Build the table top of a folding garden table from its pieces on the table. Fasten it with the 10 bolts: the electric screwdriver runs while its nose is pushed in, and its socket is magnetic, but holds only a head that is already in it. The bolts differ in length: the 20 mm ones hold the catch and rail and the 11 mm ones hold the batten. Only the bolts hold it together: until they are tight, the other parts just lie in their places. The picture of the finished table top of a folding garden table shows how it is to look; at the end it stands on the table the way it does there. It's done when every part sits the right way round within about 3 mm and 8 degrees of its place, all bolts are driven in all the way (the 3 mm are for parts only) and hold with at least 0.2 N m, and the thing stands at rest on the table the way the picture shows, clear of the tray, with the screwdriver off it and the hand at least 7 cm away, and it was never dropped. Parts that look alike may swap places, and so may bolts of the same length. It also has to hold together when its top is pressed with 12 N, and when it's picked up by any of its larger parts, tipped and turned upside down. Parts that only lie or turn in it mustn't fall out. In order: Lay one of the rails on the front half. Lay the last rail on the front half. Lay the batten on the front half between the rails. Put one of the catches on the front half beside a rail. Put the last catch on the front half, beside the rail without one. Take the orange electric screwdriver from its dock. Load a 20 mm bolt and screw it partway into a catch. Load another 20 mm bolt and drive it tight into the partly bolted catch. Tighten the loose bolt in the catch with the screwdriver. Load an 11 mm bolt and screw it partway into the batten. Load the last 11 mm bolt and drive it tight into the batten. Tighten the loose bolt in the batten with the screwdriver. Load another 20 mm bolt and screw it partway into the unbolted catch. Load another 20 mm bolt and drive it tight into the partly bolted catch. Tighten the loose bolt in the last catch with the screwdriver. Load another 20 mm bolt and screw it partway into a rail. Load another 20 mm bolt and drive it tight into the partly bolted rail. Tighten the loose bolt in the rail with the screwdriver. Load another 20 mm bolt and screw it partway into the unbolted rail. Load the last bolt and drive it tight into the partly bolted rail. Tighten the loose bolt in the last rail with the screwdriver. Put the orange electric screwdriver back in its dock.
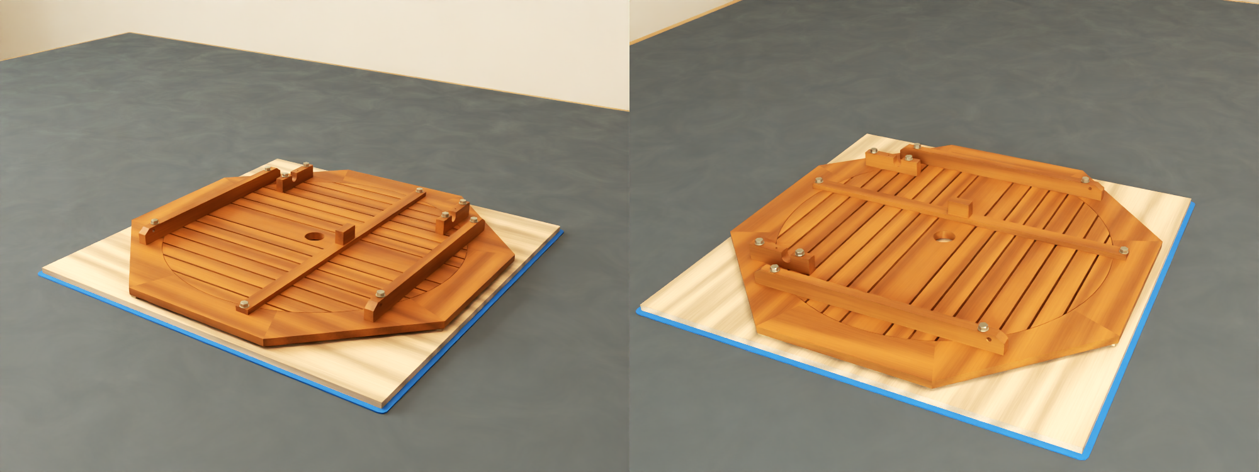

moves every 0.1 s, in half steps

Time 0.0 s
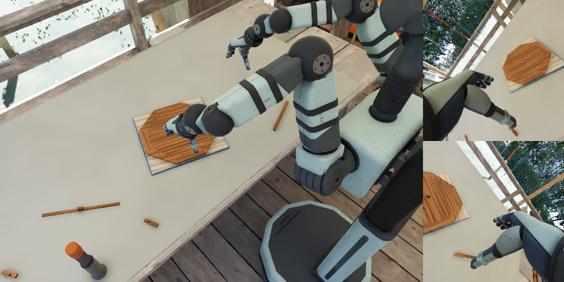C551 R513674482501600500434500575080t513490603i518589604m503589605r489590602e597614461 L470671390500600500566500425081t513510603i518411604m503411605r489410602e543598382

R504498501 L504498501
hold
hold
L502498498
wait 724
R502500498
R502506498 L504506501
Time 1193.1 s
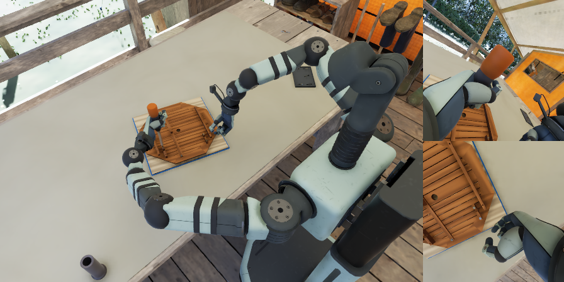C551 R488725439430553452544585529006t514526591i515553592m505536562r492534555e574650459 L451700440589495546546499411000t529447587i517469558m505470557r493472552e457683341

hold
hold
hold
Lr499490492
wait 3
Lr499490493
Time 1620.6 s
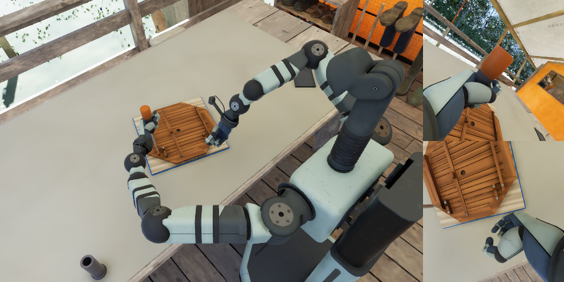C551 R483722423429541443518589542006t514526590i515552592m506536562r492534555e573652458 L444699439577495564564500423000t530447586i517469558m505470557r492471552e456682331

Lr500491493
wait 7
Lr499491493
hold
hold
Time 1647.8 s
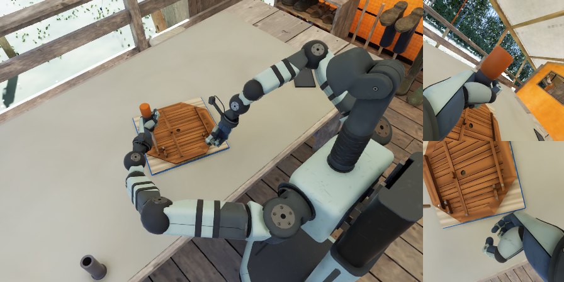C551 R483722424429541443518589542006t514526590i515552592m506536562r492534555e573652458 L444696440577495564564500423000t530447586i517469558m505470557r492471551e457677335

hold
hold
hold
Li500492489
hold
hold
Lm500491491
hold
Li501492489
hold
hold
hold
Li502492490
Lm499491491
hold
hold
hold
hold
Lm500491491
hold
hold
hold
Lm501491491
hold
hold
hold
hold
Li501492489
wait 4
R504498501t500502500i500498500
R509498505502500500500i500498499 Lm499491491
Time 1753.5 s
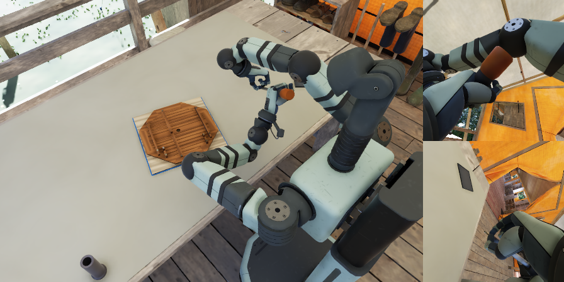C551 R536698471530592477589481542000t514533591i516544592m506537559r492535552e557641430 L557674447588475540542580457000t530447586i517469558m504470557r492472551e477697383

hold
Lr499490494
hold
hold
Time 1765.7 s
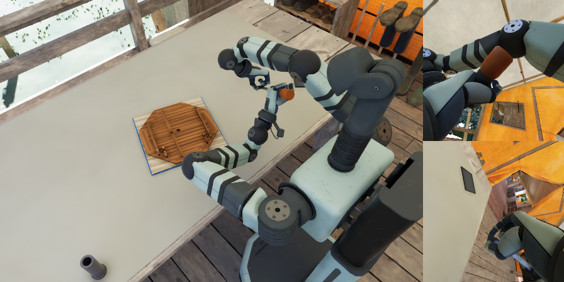C551 R536699471529593479588483545000t514533590i516544592m506537559r492535552e557641431 L557674447588475540542580457000t530447586i516469558m505470557r492472551e477697383

Rt500502499
hold
hold
Lm499491491
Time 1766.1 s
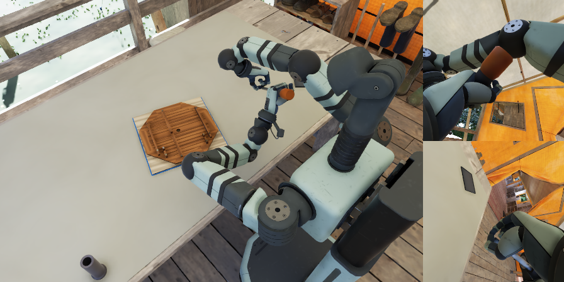C551 R536699471529593479588483545000t514533591i516544592m506537559r492535552e557641431 L557674447588475540542580457000t530447586i517469558m505470557r492472551e477697383

hold
hold
hold
hold
hold
Lm500490491
hold
hold
Li501492490m501490492
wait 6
Lm500491491
hold
hold
Lr499490494
hold
hold
hold
hold
Lm499491491
hold
hold
hold
hold
Li501492489
hold
Lm501490491
hold
hold
Lr500491493
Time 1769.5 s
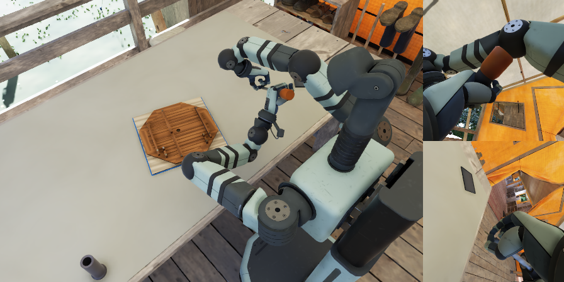C551 R536699471529593479588483545000t514533591i516544592m506537559r492535552e557641431 L557674447588475540542580457000t530447586i517469558m505470557r492471551e477697383

hold
hold
Li501492490
hold
hold
hold
hold
Lr499491494
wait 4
Lm499490492
hold
hold
hold
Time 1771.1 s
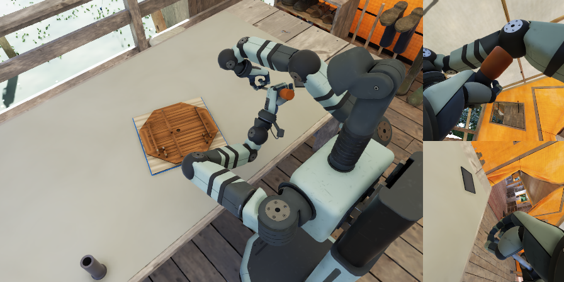C551 R536699471529593479588483545000t514533591i516544592m506537559r492535552e557641431 L557674447588475540542580457000t530447586i517469558m505470557r492472551e477697383

hold
hold
Lr499491493
Lm501491491
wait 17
Lm499491491
hold
hold
hold
hold
Lr500490494
Lm501490491
hold
Li502492490
hold
hold
hold
hold
Li501492490r499491493
hold
Lm500490492
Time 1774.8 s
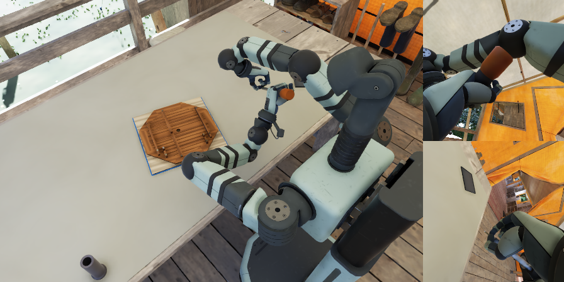C551 R536699471529593479588483545000t514533591i516544592m506537559r492535552e557641431 L557674447588475540542580457000t530447586i517469558m505470557r492472551e477697383

hold
hold
hold
hold
hold
hold
Lm499491491
hold
Li501492490
hold
hold
hold
hold
Lm500490491
hold
hold
Lm501490491
Lr499490494
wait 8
Li500492489
hold
Lm500490491
hold
Lr499491493
Li501492490
hold
Lm499490492
Li502492490
hold
hold
hold
Lm501491491
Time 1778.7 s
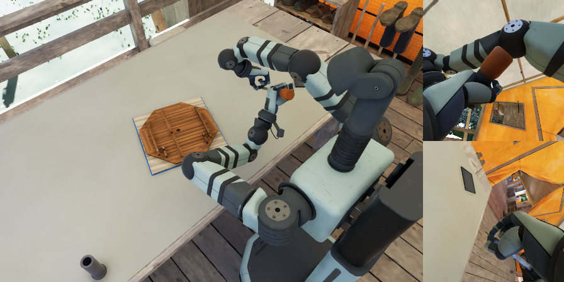C551 R536699471529593479588483545000t514533591i516544592m506537559r492535552e557641431 L557674447588475540542580457000t530447586i517469558m504470557r492472551e477697383

hold
hold
hold
hold
hold
hold
hold
hold
hold
Lr500490494
Li501492490
hold
hold
hold
hold
hold
Lm499490491
hold
hold
Lr499491493
hold
hold
Lm501490491
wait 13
Lm499490492
hold
R502500500
R499506508
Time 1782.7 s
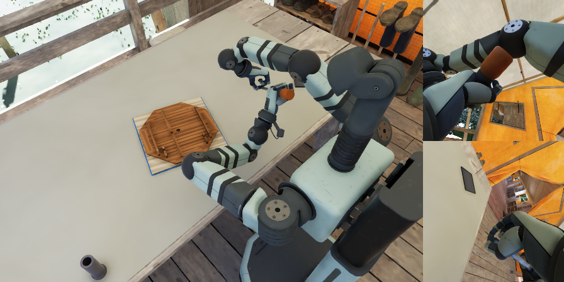C551 R536699471529593479588483545000t514533591i516544592m506537559r492535552e557642431 L557674446588475540542580457000t530447586i517469558m504470557r492472551e477697383

R498510514500502502500
R498512516497508506500e496514514
R498510514497514510500 Lm501491491
R501508508496518514500e508500513
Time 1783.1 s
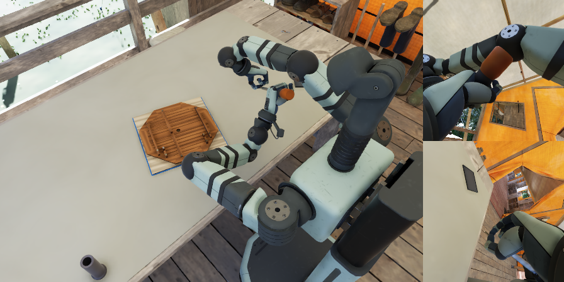C551 R535701475524594476591487540000t514533591i516544592m506537559r492535552e557643433 L557674447588475540542580457000t530447586i517469558m504470557r492472551e477697383

R503504506496520516500
R503502506496520516500e514492514
R503504506496520516500
R505504507496518516500e516492514
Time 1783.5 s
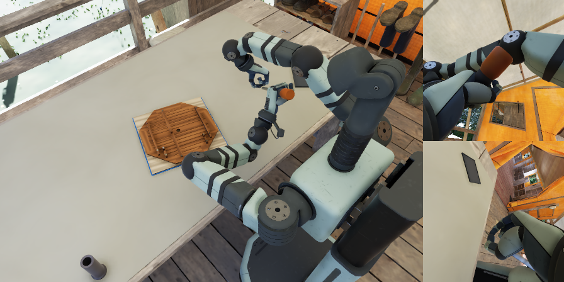C551 R535702476510595470597499526000t514533591i516544592m506537559r492535552e561641436 L557674447588475540542580457000t530447586i517469558m505470557r492472551e477697383

R507504507496518518500
R507502507495518520500 Lr499490494
R509500507495516520500e525486513
R511502507497514520500 Li500492489
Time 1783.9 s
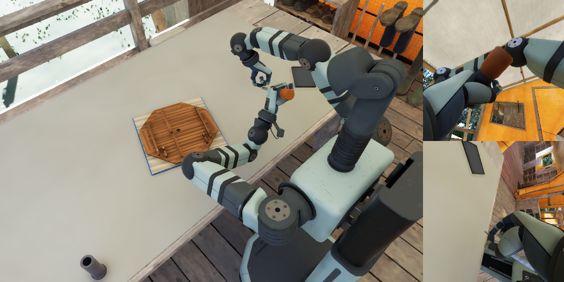C551 R536703478492594466598513513000t514533591i516544592m506537559r492535552e566638439 L557674447588475540542580457000t530447586i517469558m505470557r492471551e477697383

R511502507497514520500
R511502507497514522500
R511502509497514522500
R513502510499514522500
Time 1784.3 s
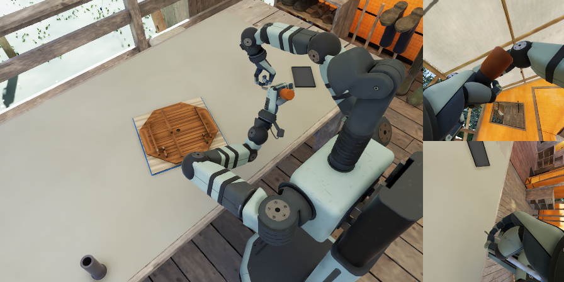C551 R537704481474590466596528503000t514533591i516544592m506537559r492535552e573634441 L557674447588475540542580457000t530447586i516469558m505470557r492471551e477697383

R513502510499512522500 Li501492489m499490491
R513500508497512520500
R513502508497512522500
R513504512499512522500 Li502492490
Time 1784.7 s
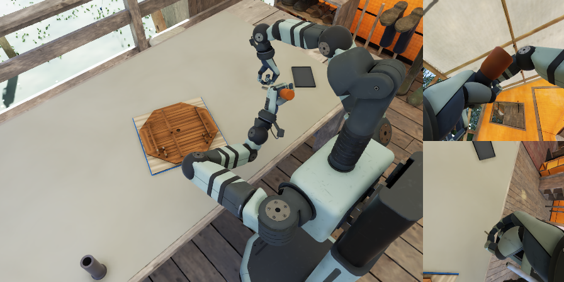C551 R539704483459585468591541494000t514533591i516544592m506537559r492535552e581631443 L557674447588475540542580457000t530447586i516469558m504470557r492471552e477697383

R518506516499510522500 Lr499491493
R525510521501506522500 Lm501490491
R531516528503500521500
R536518533508490517500
